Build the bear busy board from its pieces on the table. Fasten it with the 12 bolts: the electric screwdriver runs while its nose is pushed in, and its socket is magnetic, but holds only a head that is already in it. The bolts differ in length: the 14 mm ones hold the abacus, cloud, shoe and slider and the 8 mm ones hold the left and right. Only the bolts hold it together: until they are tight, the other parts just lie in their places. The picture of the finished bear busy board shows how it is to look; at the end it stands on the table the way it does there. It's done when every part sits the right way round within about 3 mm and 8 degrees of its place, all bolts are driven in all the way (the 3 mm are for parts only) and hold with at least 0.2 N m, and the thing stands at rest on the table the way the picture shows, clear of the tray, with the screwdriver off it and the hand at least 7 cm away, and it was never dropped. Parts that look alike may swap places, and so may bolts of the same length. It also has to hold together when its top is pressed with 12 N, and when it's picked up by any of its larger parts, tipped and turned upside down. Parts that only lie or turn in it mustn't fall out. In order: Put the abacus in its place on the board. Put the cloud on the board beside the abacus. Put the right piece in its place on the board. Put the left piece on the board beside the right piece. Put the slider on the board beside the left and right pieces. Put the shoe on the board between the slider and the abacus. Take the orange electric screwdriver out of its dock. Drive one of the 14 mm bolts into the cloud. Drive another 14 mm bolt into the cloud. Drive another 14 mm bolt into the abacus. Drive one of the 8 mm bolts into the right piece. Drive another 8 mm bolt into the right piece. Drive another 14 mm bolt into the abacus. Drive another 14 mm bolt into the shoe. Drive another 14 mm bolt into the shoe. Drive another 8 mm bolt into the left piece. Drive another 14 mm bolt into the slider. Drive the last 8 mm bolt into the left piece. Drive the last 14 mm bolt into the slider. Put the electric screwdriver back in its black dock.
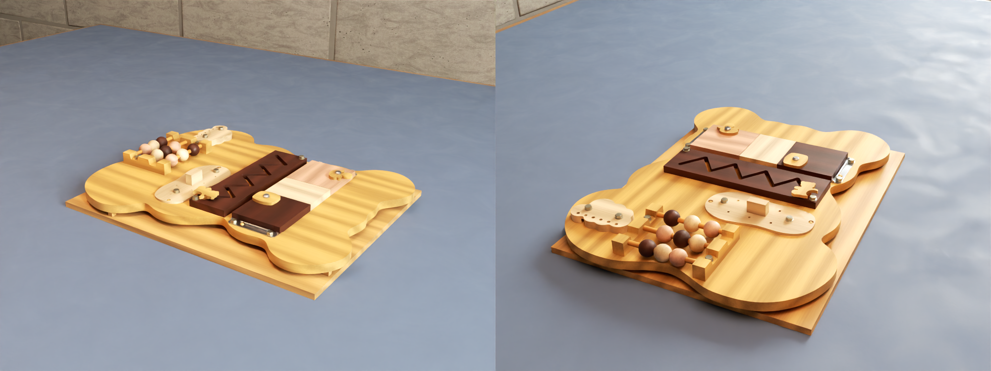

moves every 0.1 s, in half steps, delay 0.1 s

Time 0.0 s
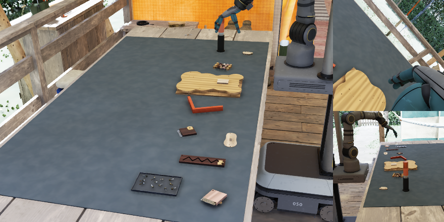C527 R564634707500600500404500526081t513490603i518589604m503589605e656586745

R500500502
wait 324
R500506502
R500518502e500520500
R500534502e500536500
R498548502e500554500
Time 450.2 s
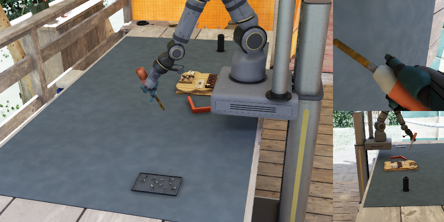C527 R470668630448562559455538419000t556580566i517527570m504521558e544559624

R494490384495508515500
R498490385497508516500
R502492386497508516500
R502492384497508516500
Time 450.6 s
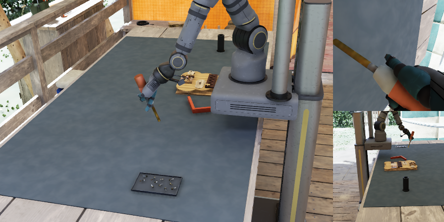C527 R469666609444558560447531421000t556580566i517527570m504521558e545561611

R502494384497510516500
R504494384497510516500e506528442
R506496385497512514500
R507496383497512514500
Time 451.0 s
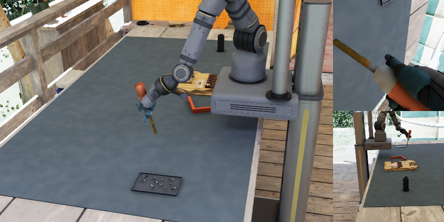C527 R469665588442553562440525424000t556580566i517527570m504521558e547566599

R509498381497512512500
R509500381499512512500
R509502383501512513500
R507510381501512513500
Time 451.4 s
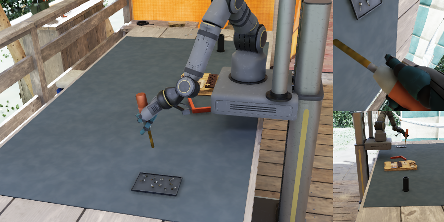C527 R470665566443548567432519429000t556580566i517527570m504521558e547573589

R508514379501512513500
R507516381501512513500
R508516385499510512500
R507518401500508510500
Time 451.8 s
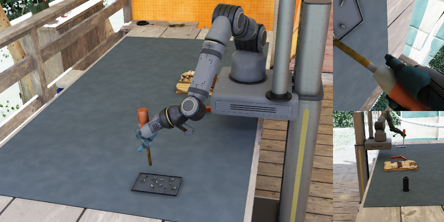C527 R472667544445542572425515435000t557580566i517527570m504520558e546588578

R506518424500506508500
R501510457
R500502482499500504500
hold
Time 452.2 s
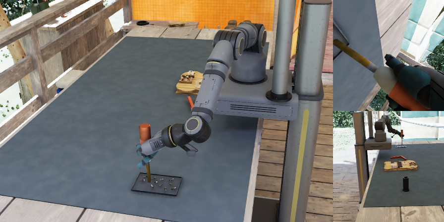C527 R473671529447539576421512439000t557580566i517527570m504520558e546606571

hold
hold
R499498504498500500500
hold
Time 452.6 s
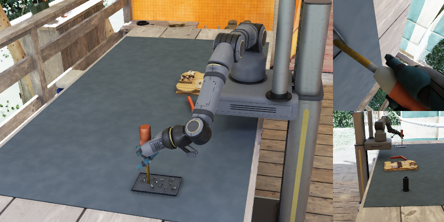C527 R473671528446538575422511439000t557580566i517527570m504520558e546607571

hold
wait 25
R497498503
R489502522
R480506547498500498500
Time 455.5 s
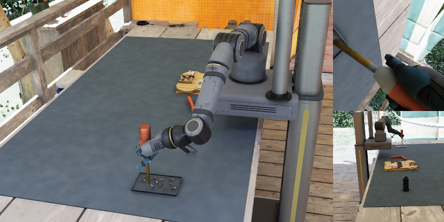C527 R473671529446538575422510439000t557580566i517527570m504520558e546607571

R475510558
R476510554
R484512535
R494510517
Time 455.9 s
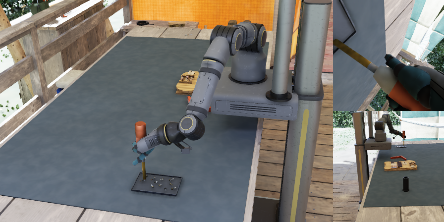C527 R469673538447539575422511439000t557580566i517527570m504520558e544602573

R498510508
R499508504
R500504502
R500502500
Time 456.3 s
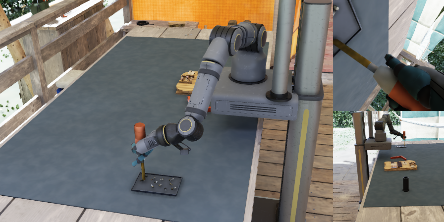C527 R468675539447539575422511439000t557580566i517527570m504520558e543602573

R497502497500496498500
R494502491500490498500
R489502483498482500500e507498497
R484500478498476500500
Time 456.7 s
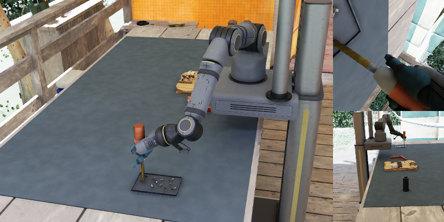C527 R467676538444539573424511436000t557580566i517527570m504520558e543602573

R481500475500472500500
R481500473500472500500
R481502473500472500500
R481500473500472500500i501499492
